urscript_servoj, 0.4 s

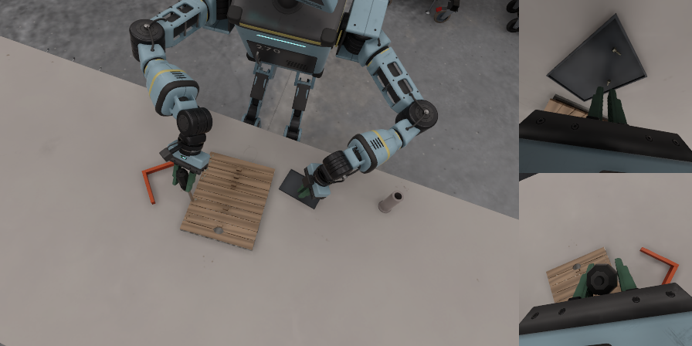R joints 132 22 -100 76 -109 73 -112, 711 -147 955, 54 -10 -84, -18 -98 0, 35. L joints 102 50 -81 98 84 -65 -17, 560 210 793, 16 -34 -93, 89 45 -1, 10. Torso joints 353. Base. Camera 1010 138 1811, -42 -8 -90, -28 96 5
servoj([2.3015, 0.3921, -1.7438, 1.3265, -1.9085, 1.2674, -1.9540]) # right
rq_move(174) # right
servoj([1.7782, 0.8716, -1.4079, 1.7182, 1.4619, -1.1421, -0.2996]) # left
rq_move(232) # left
set_torso([0.353])
set_base([0.000, 0.000, 0.0000])

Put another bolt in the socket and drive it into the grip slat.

servoj([2.3004, 0.3961, -1.7445, 1.3338, -1.9118, 1.2664, -1.9492]) # right
rq_move(255) # right
servoj([1.7581, 0.8636, -1.4128, 1.7071, 1.4462, -1.1235, -0.3032]) # left
